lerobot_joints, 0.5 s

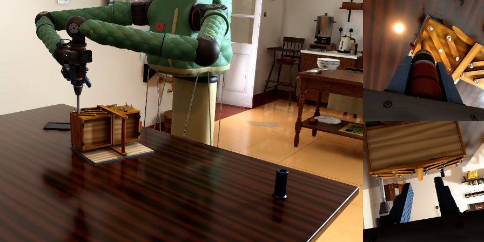R joints 79 53 -99 117 -71 27 139, 673 -46 238, 8 83 -56, -99 10 0, 33. L joints 76 33 -74 93 79 -98 148, 839 105 298, 0 -1 -100, -100 0 0, 35. Torso joints 758. Camera 1955 1449 631, -78 -57 -27, -60 80 5
{"right_j1.pos": 79.1, "right_j2.pos": 52.5, "right_j3.pos": -98.7, "right_j4.pos": 117.3, "right_j5.pos": -71.3, "right_j6.pos": 26.7, "right_j7.pos": 139.5, "right_grip.pos": 30, "left_j1.pos": 76.4, "left_j2.pos": 33.0, "left_j3.pos": -74.3, "left_j4.pos": 93.1, "left_j5.pos": 78.8, "left_j6.pos": -98.0, "left_j7.pos": 147.7, "left_grip.pos": 32, "t1.pos": 758.3}

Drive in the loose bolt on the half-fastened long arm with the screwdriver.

{"right_j1.pos": 79.1, "right_j2.pos": 52.5, "right_j3.pos": -98.7, "right_j4.pos": 117.3, "right_j5.pos": -71.2, "right_j6.pos": 26.7, "right_j7.pos": 139.5, "right_grip.pos": 30, "left_j1.pos": 76.2, "left_j2.pos": 33.0, "left_j3.pos": -74.4, "left_j4.pos": 93.1, "left_j5.pos": 78.6, "left_j6.pos": -97.9, "left_j7.pos": 147.7, "left_grip.pos": 23, "t1.pos": 758.1}
